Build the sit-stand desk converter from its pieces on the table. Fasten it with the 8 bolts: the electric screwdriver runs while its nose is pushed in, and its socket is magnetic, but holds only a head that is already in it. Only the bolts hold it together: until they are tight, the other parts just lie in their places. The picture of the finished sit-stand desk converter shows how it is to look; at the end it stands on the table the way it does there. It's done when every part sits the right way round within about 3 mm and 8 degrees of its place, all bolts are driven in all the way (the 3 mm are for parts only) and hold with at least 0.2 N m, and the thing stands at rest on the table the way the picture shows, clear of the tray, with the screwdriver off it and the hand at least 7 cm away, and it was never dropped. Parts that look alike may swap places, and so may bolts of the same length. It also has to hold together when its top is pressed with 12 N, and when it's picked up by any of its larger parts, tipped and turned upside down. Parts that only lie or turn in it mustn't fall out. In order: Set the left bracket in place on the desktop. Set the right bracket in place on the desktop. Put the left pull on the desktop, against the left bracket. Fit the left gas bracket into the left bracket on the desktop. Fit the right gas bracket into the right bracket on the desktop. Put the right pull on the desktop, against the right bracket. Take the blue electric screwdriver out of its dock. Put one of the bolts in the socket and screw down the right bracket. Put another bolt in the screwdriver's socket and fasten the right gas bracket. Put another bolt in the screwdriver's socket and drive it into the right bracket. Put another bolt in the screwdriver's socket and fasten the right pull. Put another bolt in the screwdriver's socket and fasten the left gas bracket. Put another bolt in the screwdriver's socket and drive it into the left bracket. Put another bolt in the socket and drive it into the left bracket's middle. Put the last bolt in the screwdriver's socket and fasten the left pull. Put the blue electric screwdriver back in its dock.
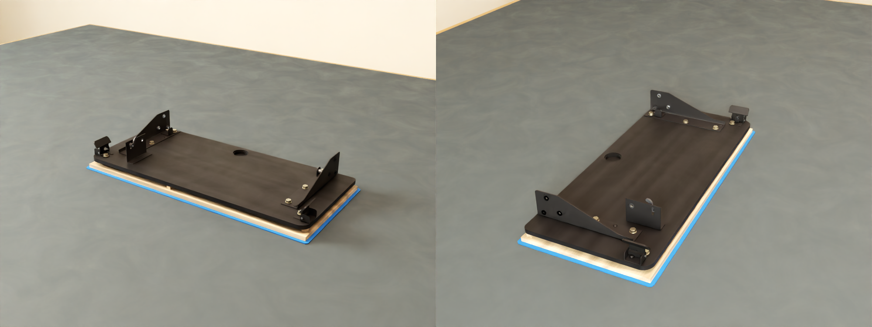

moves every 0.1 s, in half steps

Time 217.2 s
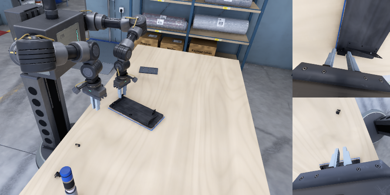C536 R452662448500600500416500555012e425571398 L476695523499600499445499416034e496598574

L500494500
L500486500
L499478502
L499470502
L502466501
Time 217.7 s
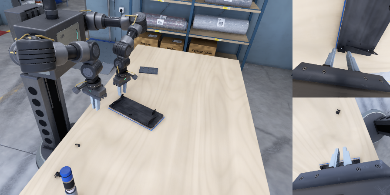C536 R452662448500600500416500555012e425571398 L476690523499600499445499417034e496595575

L501464508500504500500e498466513
Re496494502 L502466518499508502505
L503472537499514504500
L504478552500522507503
L505488575499530509500
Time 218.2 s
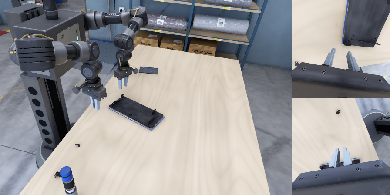C536 R452662448500600500416500555012e425570399 L476683532496600498435496424037e497588583

L507494589497536510500
L507498596496540512500
L508500602498542513504e496496608
L507500603496542512500
L506500605495544514506
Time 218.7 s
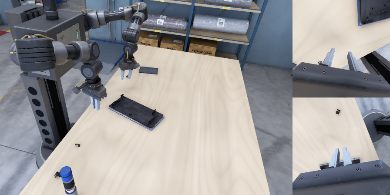C536 R452662448500600500416500555012e425571399 L478683557485599498413486453043e496588610

L506500605493544513500
L507500603493542513500
L506502598493540513500e470500589
L506506591492538511503
L505514575493532510500
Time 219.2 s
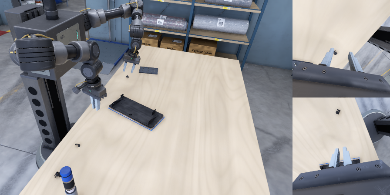C536 R452662448500600500416500555012e425570399 L480683582474597499404474487046e489589636

L504522560495524506500
L504530540497516505500
L502534524
L500534510500504500500
L500530503
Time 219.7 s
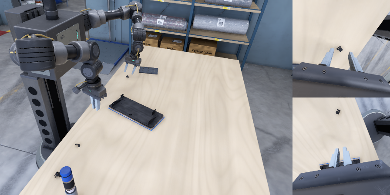C536 R452662448500600500416500555012e425570399 L480691590471596499404471498046e487594643

L498524499
L500514500
L500508500
hold
hold
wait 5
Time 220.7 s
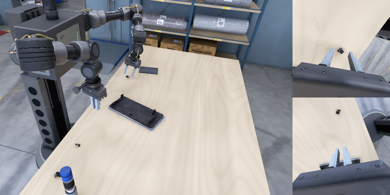C536 R452662448500600500416500555012e425570399 L480694590472596499404472498046e487597642

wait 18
L500502500500500500496
L498504499
L496510499500500500488e503500495
L493518500
L493522500500500500497
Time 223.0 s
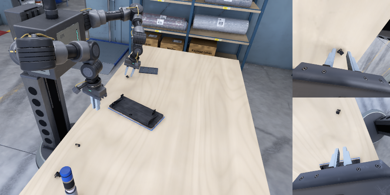C536 R452662448500600500416500555012e425570399 L479697590472596499404472498031e488597641

L492524501
L494518501
L497512500
L498506499
hold
L498502499499500502469
